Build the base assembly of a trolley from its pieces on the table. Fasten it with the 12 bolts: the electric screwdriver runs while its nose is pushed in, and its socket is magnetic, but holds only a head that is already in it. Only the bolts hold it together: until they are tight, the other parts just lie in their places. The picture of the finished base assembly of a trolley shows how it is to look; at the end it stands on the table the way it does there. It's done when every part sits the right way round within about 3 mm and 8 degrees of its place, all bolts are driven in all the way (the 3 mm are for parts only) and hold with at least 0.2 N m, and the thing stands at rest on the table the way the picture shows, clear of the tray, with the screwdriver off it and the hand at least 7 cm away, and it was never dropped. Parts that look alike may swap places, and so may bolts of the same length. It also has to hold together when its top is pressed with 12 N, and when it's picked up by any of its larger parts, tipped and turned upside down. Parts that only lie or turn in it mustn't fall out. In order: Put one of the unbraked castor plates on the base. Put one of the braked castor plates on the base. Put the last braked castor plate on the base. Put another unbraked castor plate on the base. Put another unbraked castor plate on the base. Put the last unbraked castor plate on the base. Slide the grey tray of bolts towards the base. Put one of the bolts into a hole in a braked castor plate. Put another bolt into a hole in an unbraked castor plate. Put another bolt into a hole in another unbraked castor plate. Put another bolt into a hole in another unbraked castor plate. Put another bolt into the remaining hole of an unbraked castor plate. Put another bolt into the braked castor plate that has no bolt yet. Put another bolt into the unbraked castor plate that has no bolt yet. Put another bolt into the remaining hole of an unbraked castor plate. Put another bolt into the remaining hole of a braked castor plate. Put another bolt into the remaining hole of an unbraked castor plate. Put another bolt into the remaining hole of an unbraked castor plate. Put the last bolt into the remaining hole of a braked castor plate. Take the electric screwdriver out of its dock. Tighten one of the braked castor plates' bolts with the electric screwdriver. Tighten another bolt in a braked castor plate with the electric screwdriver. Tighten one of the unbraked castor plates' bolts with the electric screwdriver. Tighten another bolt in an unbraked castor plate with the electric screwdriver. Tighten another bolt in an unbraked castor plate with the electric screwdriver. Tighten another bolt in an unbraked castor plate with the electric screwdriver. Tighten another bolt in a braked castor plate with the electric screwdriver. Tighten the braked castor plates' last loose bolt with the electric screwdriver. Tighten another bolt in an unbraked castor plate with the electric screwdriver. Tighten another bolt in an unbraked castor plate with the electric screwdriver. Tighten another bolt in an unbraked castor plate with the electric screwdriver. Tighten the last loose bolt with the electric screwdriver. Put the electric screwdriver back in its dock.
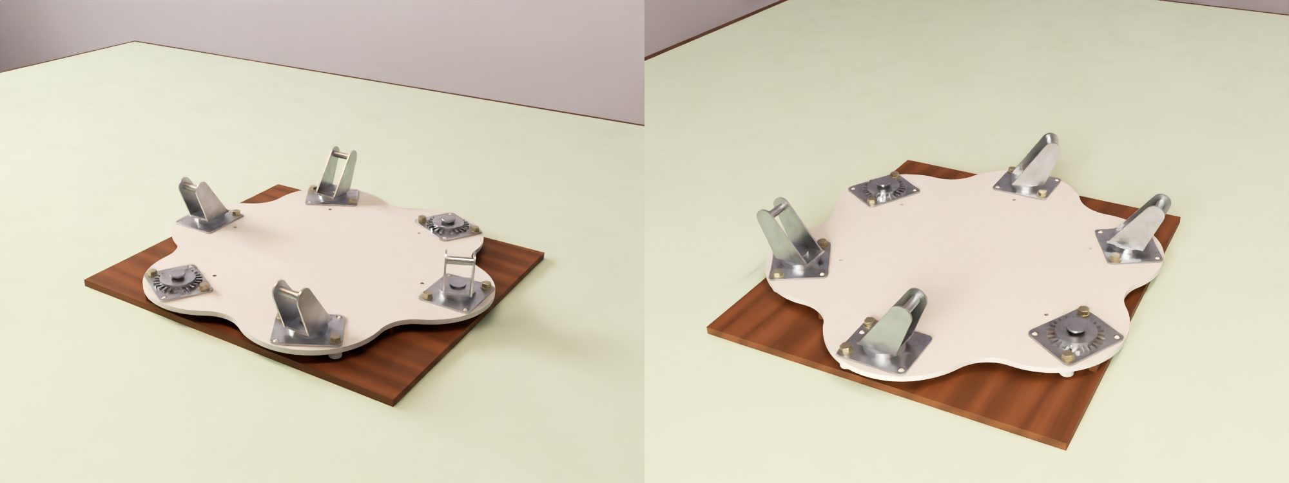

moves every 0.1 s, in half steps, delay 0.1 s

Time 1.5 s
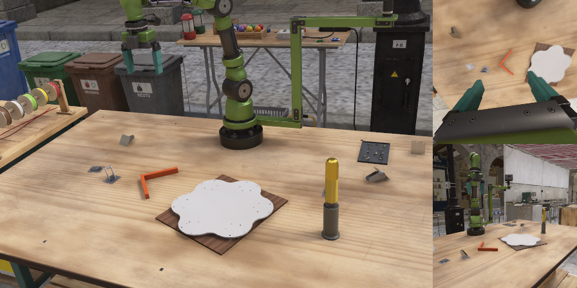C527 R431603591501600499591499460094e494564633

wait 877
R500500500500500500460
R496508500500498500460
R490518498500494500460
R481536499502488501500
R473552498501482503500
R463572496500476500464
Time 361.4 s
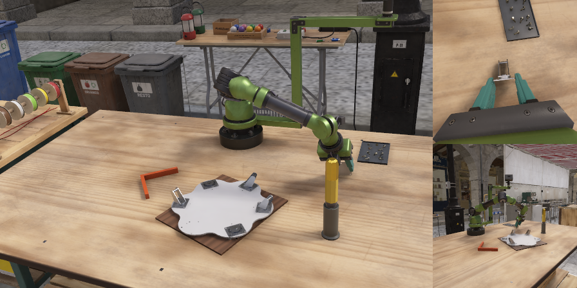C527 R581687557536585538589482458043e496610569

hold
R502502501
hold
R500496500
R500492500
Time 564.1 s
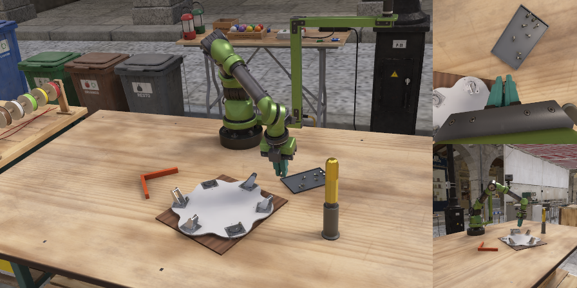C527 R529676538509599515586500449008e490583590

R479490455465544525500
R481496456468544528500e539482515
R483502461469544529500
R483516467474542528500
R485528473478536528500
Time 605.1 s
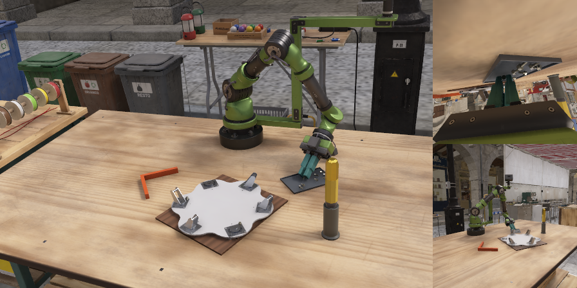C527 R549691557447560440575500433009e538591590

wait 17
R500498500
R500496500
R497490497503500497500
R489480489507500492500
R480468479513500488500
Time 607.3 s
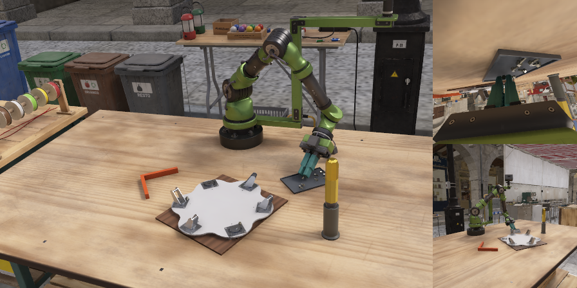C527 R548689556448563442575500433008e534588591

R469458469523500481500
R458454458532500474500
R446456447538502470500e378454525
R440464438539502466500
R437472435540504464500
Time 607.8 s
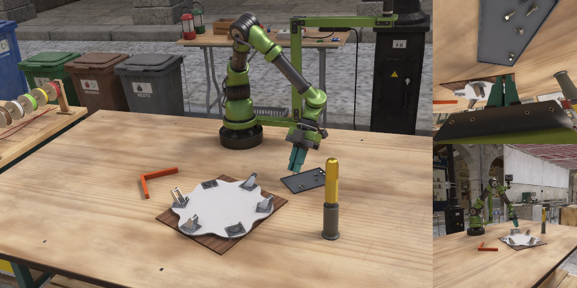C527 R536678544467587464574501433008e506576596

R434480431540506464500
R430488432541508462500e405536467
R427492433539510461500
R432494433537512461500
R436496434534514462500
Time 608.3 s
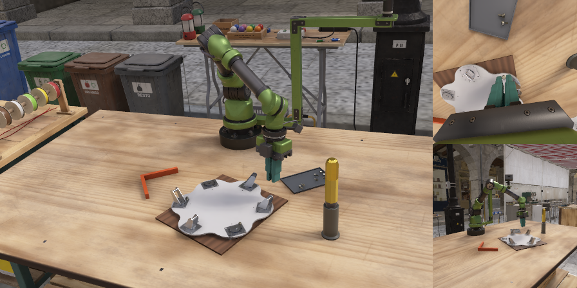C527 R519674526501600500568500427008e483586588

R438502439531518465500
R446512447524522471500e465580452
R458526458517524479500
R474538473510522487500
R490546487503518493500
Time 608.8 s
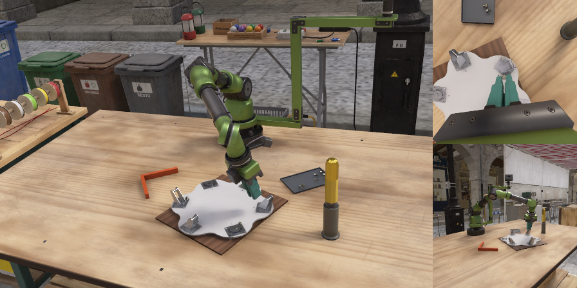C527 R506679514527595517552500415008e474605577

R500546496501514498500
R502536501500508500500
R504524501
R502514501
R500508500
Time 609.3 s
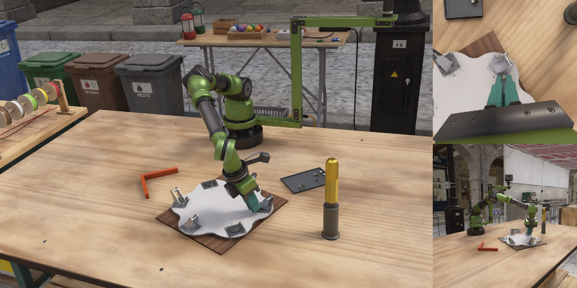C527 R507687513530594516547500412008e473609576

hold
hold
hold
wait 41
R500502500496500500500
R502502501494500500500
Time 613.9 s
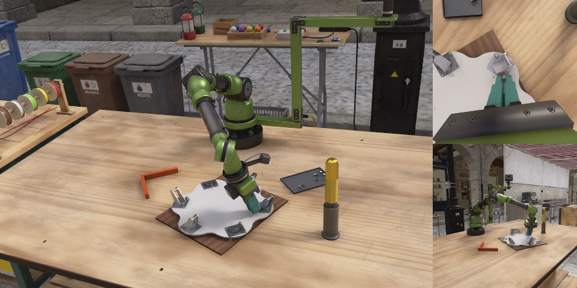C527 R506688513529594515547499412008e472608577

R503502499
R501502498498500499500
R500502500
hold
R499500502
R497500501
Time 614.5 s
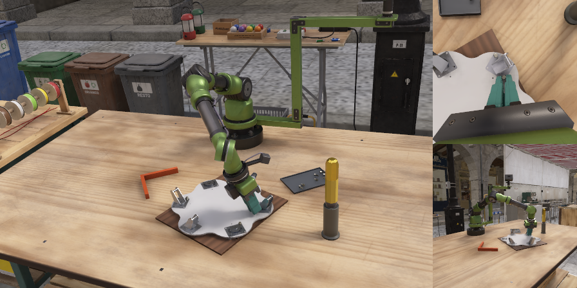C527 R507688513530595513547497412008e471608577

R499502497
hold
hold
hold
R499502502
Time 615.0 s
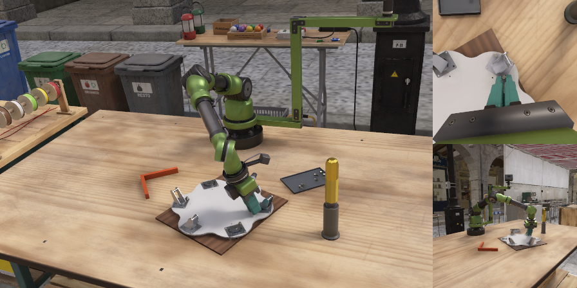C527 R507689513530595513547497412008e471608577

hold
hold
R501500498
hold
hold
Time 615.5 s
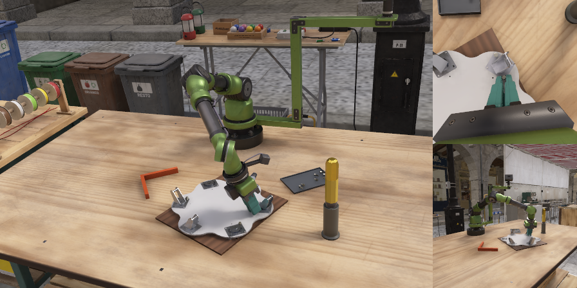C527 R507689513530595513547497412008e471608577

hold
hold
hold
hold
hold
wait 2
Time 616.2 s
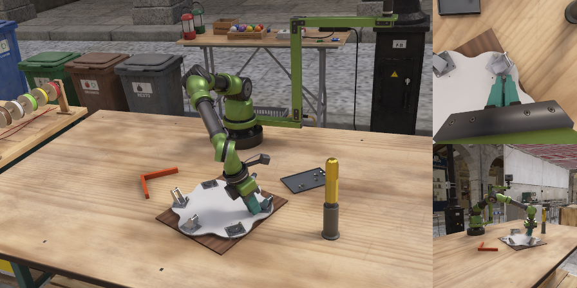C527 R507689513530595513547497412008e471608577

hold
hold
hold
hold
hold
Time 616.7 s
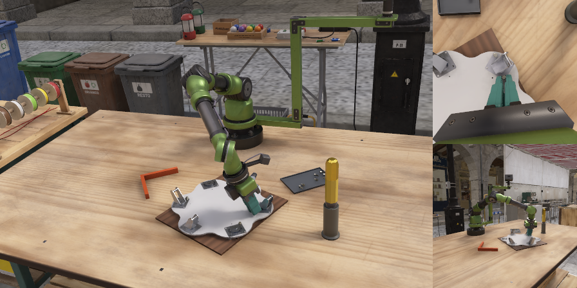C527 R507689513530595513547497412008e471608577

hold
hold
hold
hold
hold
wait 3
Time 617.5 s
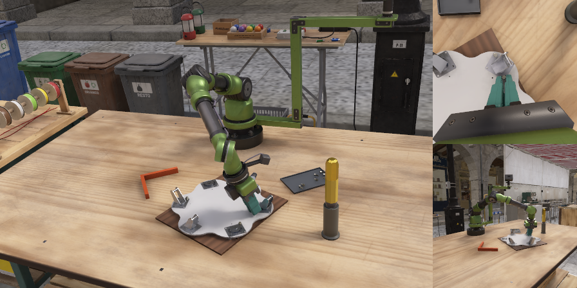C527 R507689513530595513547497412008e471608577

hold
hold
hold
hold
hold
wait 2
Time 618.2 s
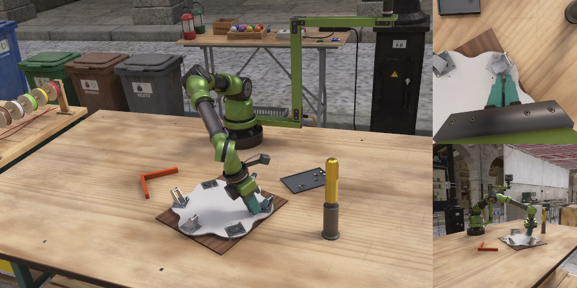C527 R507689513530595513547497412008e471608577

hold
hold
hold
hold
hold
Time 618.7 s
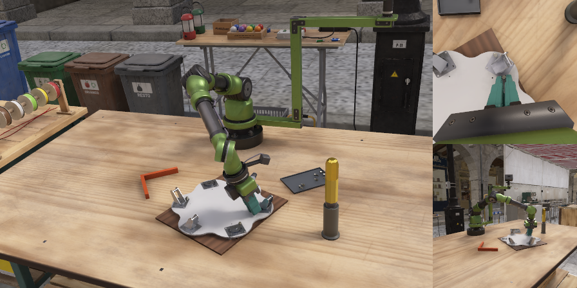C527 R507689513530595513547497412008e471608577

hold
hold
hold
hold
hold
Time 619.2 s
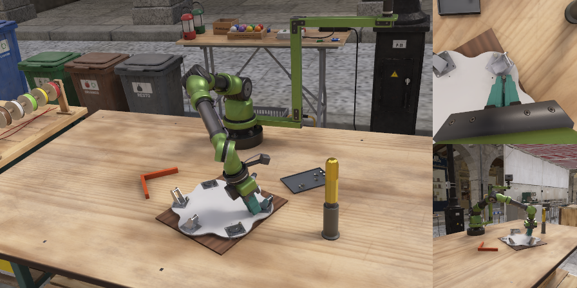C527 R507689513530595513547497412008e471608577

hold
hold
hold
R500502500
hold
R500502500
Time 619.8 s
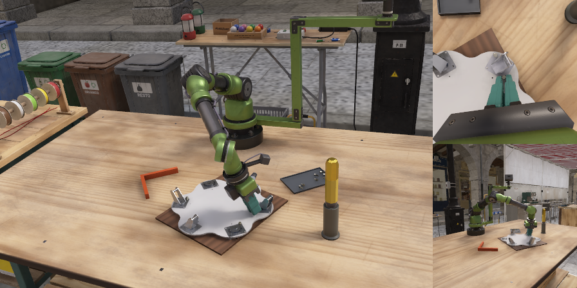C527 R507689513530595513547497412008e471608577

hold
R500502500499500502506
hold
R502500501500500500500
hold
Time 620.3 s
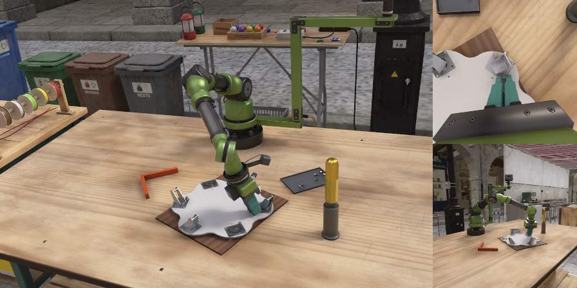C527 R507690513529595513547497412014e472608577

hold
hold
hold
hold
hold
hold
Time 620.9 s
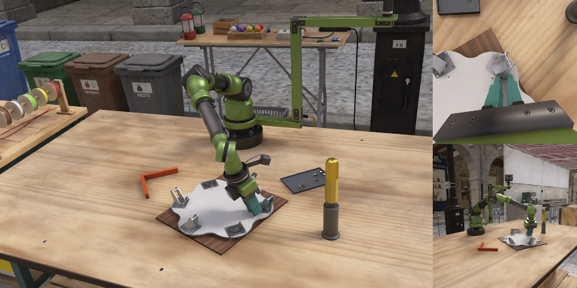C527 R507689513529595513547497412014e472608577

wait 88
R498498499502500501500
R498492499506500502500
R496482499
R494470498501502503500
R493458497498506506500
R497448501494512509500e503464520
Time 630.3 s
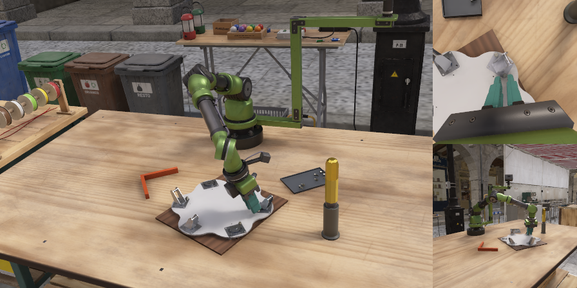C527 R506685513528595514546500411014e474605577

R509450510492522514500
R522460521491532522500
R540476535493538529500
R552490544493544534500
R558500549494548536500
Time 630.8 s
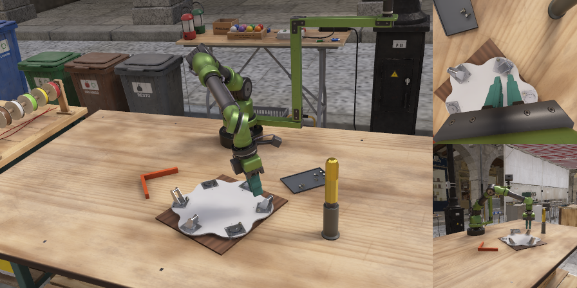C527 R512675518510599503521501402014e482589586

R559506551496548537500
R559510551501548537500
R559512551505548536500e579502486
R561510552507548537500
R561508552510548536500
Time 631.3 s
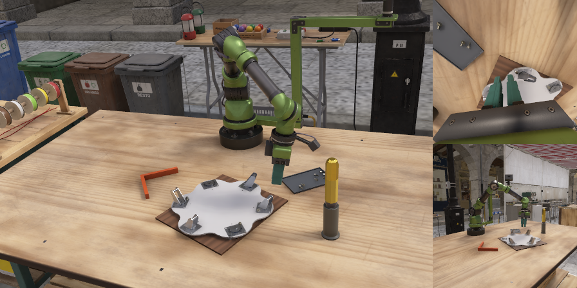C527 R527677532477597506477501403014e504586585

R561510552514548536500
R560514549517548533500
R557516546520548531500
R555518545523548530500
R552520542526548527500
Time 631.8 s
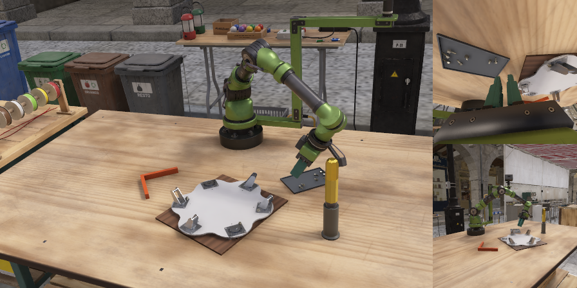C527 R544680545457583535437500422014e525600577

R551522539527546524500
R545524533524540520500
R538526528522534515500
R528524522518526509500
R518520514510516506500
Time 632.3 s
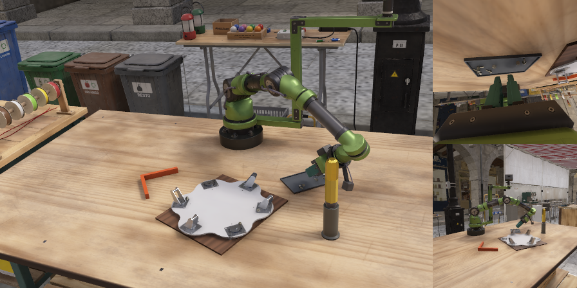C527 R556686554462563567413500451014e536619573

R509514506506508502500
R502510501
hold
hold
hold
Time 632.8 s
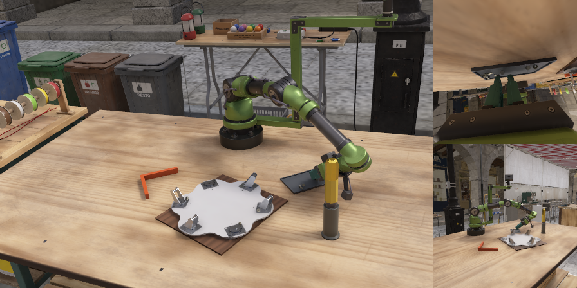C527 R558689555464560571411500455014e537622572

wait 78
R502504501500504500500
R502506501500508500500
R502508501499510502500e488508491
R502510501500508500500
R502508501
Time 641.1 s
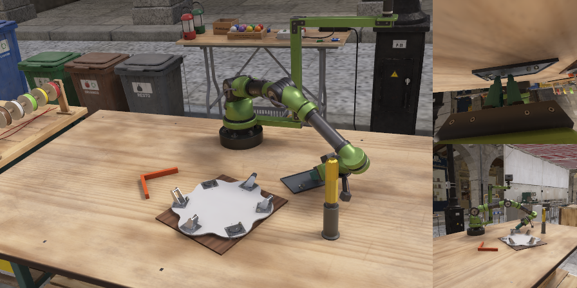C527 R558690555468560573408500460014e535624571

R502506501500502500500
hold
hold
R500500500500500500497
hold
hold
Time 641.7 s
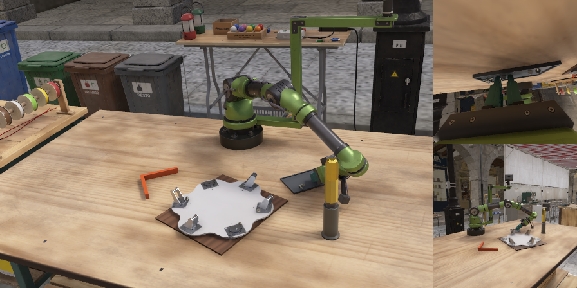C527 R558691555469560574408500461014e535624570

R500500500500500500497
hold
hold
hold
R500500500500500500497
hold
